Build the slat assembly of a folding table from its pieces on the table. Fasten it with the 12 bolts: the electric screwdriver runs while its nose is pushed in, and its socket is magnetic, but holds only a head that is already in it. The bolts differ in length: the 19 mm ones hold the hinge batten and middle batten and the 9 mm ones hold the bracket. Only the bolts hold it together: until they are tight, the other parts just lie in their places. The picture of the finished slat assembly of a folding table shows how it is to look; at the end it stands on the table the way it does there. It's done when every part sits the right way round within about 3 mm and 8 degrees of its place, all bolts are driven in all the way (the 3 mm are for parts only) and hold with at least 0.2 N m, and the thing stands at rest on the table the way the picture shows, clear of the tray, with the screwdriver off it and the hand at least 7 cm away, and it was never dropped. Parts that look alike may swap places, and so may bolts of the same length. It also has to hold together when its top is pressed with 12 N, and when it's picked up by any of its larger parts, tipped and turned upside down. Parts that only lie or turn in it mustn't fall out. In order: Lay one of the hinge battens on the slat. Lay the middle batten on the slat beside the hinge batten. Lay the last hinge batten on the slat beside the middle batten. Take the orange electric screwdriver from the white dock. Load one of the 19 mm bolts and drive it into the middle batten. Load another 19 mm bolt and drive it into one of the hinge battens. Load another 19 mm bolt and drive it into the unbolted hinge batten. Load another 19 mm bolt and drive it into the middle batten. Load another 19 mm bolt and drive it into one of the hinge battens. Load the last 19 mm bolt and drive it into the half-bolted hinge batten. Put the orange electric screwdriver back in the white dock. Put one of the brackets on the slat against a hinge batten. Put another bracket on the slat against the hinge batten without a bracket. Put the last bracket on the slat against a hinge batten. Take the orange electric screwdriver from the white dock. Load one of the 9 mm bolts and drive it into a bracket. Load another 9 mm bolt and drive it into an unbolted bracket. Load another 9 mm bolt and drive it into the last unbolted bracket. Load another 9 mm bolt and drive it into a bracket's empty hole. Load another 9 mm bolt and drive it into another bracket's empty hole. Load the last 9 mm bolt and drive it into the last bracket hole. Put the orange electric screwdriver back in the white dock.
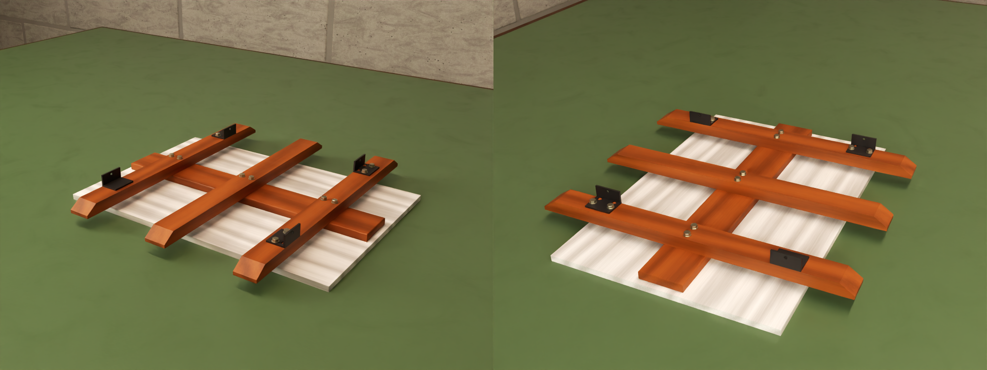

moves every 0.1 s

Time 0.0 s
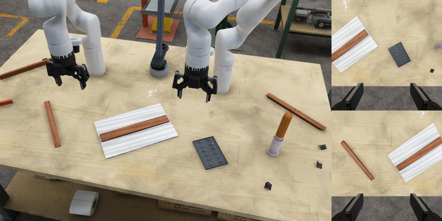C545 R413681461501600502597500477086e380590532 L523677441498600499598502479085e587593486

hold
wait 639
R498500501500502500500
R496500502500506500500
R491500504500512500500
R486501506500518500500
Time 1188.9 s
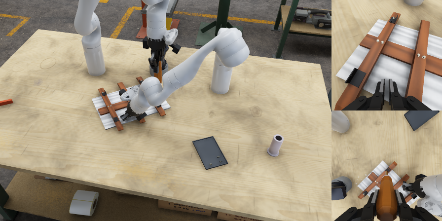C545 R491692504503600499466500406031e442584558 L455745487459582539566497575008e549633448

hold
hold
hold
hold
hold
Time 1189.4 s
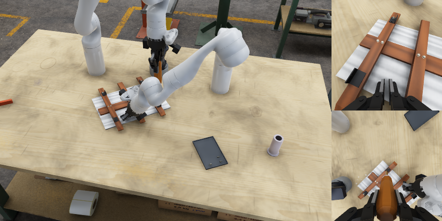C545 R491692504503600499466500406031e442584558 L455745487459582539566497575008e549633448

hold
hold
hold
hold
hold
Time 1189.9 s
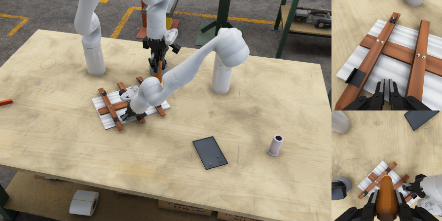C545 R491692504503600499466500406031e442584558 L455745487459582539566497575008e549633448

hold
hold
hold
hold
hold
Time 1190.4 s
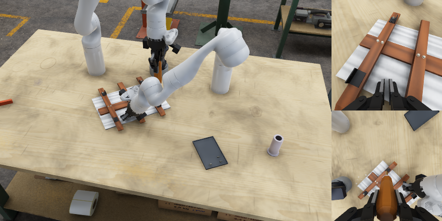C545 R491692504503600499466500406031e442584558 L455745487459582539566497575008e549633448

hold
hold
hold
hold
hold
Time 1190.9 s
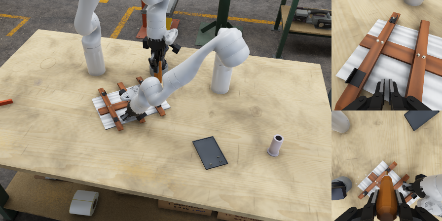C545 R491692504503600499466500406031e442584558 L455745487459582539566497575008e549633448

hold
hold
hold
hold
hold
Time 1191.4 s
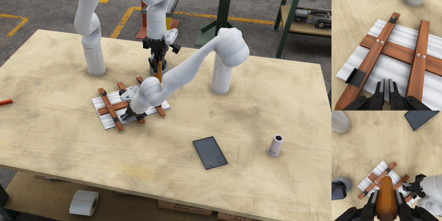C545 R491692504503600499466500406031e442584558 L455745487459582539566497575008e549633448

hold
hold
hold
hold
hold
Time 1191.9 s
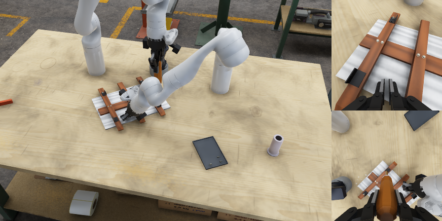C545 R491692504503600499466500406031e442584558 L455745487459582539566497575008e549633448

hold
hold
hold
hold
hold
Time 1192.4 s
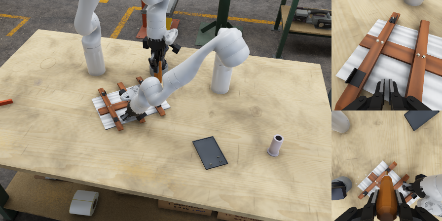C545 R491692504503600499466500406031e442584558 L455745487459582539566497575008e549633448

hold
hold
hold
hold
hold
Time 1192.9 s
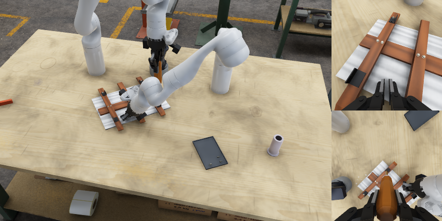C545 R491692504503600499466500406031e442584558 L455745487459582539566497575008e549633448

hold
hold
hold
hold
hold
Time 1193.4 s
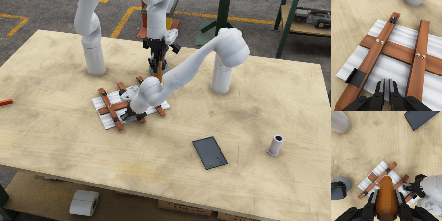C545 R491692504503600499466500406031e442584558 L455745487459582539566497575008e549633448

hold
hold
hold
hold
hold
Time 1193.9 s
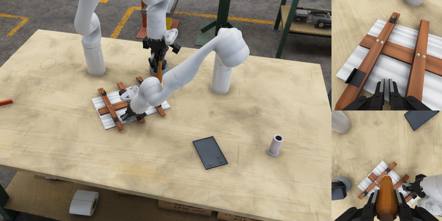C545 R491692504503600499466500406031e442584558 L455745487459582539566497575008e549633448

hold
hold
hold
hold
hold
